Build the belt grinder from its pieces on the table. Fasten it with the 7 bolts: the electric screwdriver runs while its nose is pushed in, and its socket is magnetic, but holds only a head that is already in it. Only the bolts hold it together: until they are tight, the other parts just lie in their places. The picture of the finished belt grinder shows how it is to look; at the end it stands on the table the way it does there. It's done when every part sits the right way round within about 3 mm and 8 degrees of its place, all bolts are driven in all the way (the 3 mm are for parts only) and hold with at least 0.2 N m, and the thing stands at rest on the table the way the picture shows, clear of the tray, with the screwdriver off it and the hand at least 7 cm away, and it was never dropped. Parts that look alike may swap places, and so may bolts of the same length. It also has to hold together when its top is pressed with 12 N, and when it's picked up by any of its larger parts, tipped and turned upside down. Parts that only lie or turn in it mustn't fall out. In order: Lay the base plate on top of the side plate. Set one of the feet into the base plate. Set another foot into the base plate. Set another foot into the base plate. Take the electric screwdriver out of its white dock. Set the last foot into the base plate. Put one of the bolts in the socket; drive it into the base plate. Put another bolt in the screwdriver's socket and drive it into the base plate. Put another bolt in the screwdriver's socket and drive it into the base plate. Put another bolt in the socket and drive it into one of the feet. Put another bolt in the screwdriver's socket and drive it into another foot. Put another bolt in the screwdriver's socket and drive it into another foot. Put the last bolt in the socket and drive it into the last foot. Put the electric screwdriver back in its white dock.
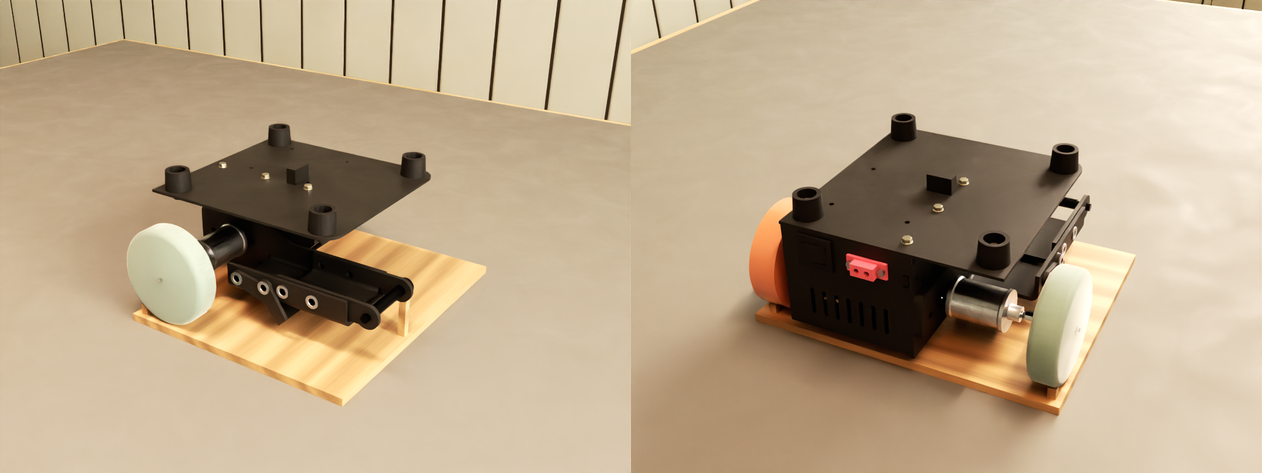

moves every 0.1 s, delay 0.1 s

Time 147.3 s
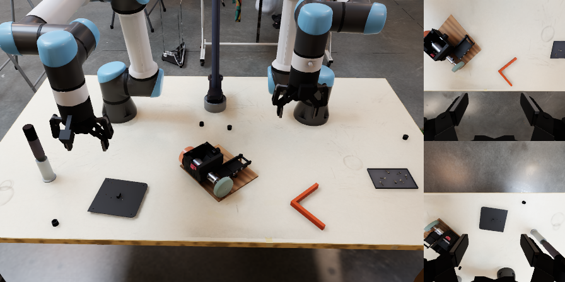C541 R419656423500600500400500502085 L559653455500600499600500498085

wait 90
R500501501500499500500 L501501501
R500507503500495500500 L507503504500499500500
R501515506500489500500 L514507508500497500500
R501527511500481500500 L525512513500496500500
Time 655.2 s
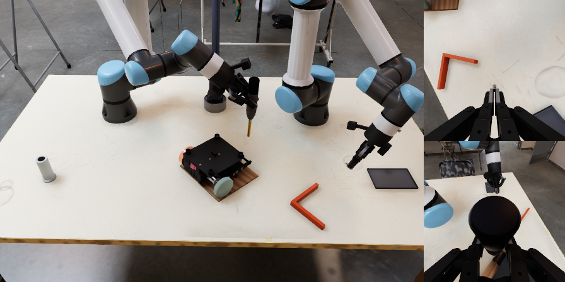C541 R535663488576564485481500402033 L615712468456590495556531577002

R537489484 L463488505515491521500
R537490484 L463488505516491521500
R537490484 L464488504517491520500
R537491484 L464488504518492520500
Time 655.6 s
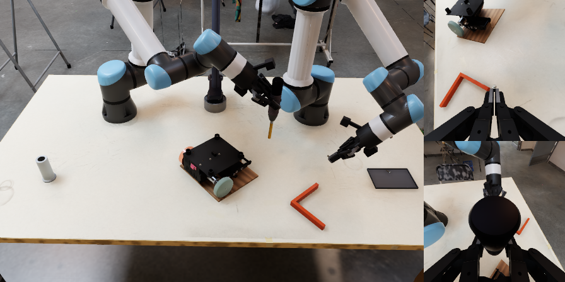C541 R552659480576564485481500402033 L599706470432573506535525590002

R535491486 L464488504518494519500
R530493488 L464489503517494518500
R521496491 L465491504515495516500
R511499495 L469495504512497512500
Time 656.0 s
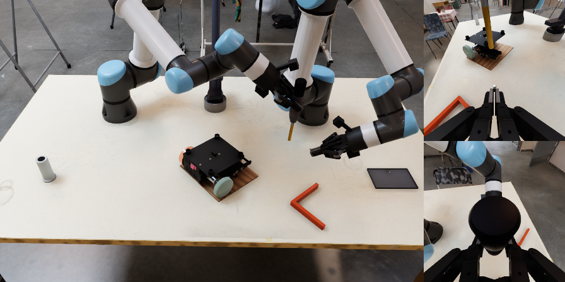C541 R566656475576564485481500402033 L583701471415551515522508597002

R505501498 L472499504508498508500
R501502499 L476502504
R499502500 L483504503
R499502500 L490503502
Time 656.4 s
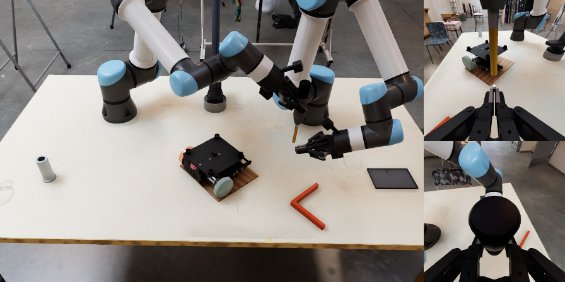C541 R568657474576563484481499402033 L572701473410541517519501598002

R500502500 L495501501
L499500500500500500500
hold
hold
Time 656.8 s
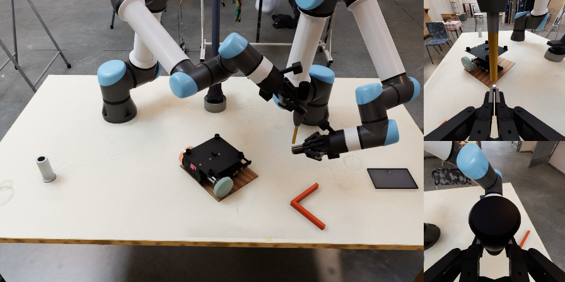C541 R568658474576563485481500402033 L570701474410541517519501598002

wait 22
R500501500
R500504500
R500506501
R500506500
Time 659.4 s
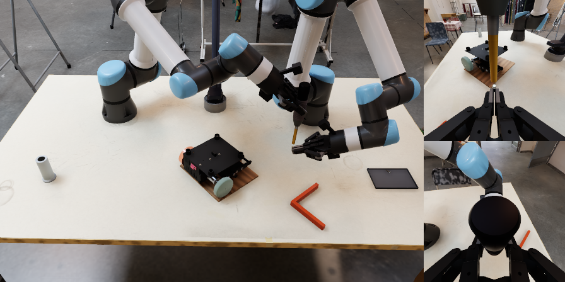C541 R568659474576563485481499402033 L570701474410541517519501598002

R500506500
R500504500
R500502500
hold
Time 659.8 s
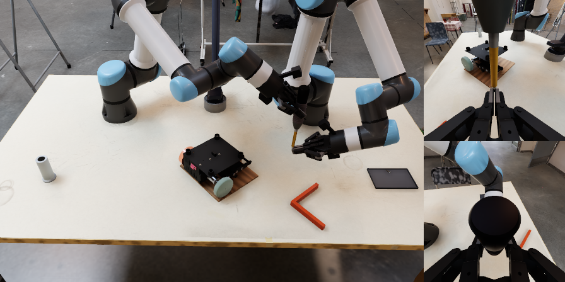C541 R568662474576563485481499402033 L570701474410541517519501598002

R499501500
R499501500
hold
R500500500
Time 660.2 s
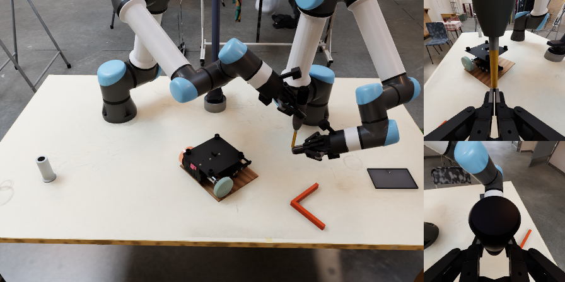C541 R568662474576563485481500402033 L570702473410541517519501598002

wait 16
R500501500
R500503500
R500505500
R500506500
R500506500
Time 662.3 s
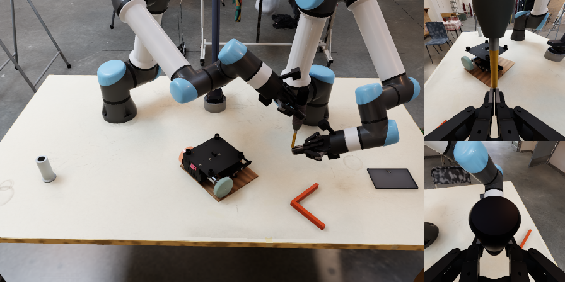C541 R568663474576563485481500402033 L570702474410541517519501598002

hold
R500502500
R500499500
R500497500
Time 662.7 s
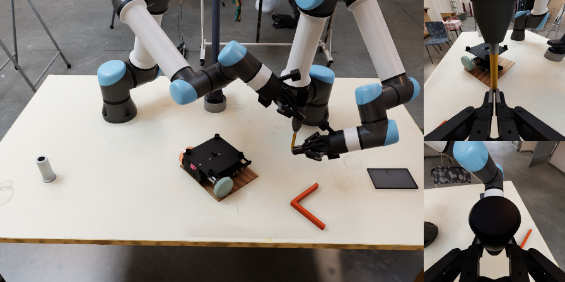C541 R568664474577562485481500402033 L570702474411541517519501598002

hold
hold
R500499500
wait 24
L500500500500500500514
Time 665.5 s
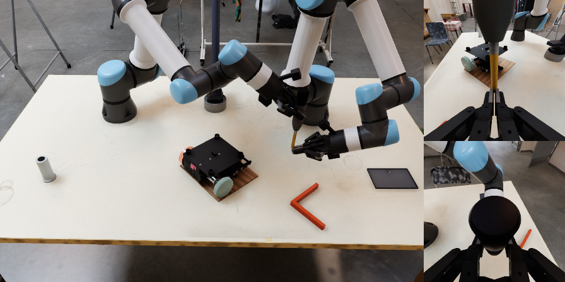C541 R568663474576563485481500402033 L570701474410541517519501598002

L500500500500500500503
hold
hold
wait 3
R500496500 L504500499
